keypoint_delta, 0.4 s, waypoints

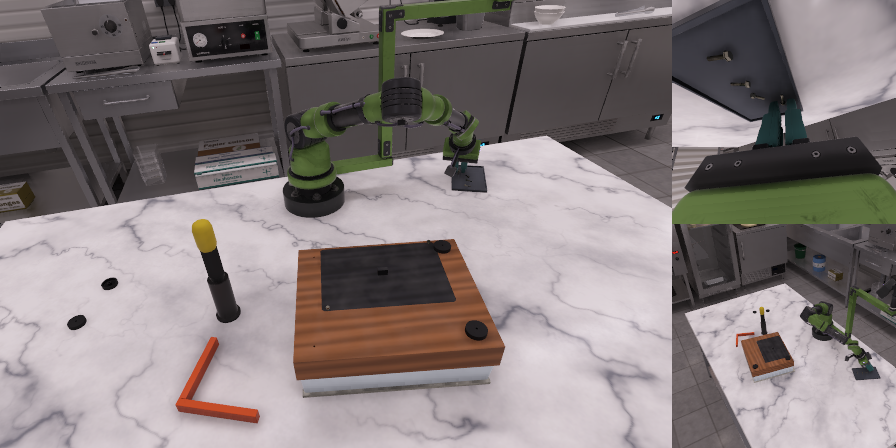R 342 572 1067, 20 82 54, -94 0 35, 11. Camera 592, -3 58 81, 100 5 0

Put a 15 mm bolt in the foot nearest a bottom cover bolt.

R501493503502505493494504496
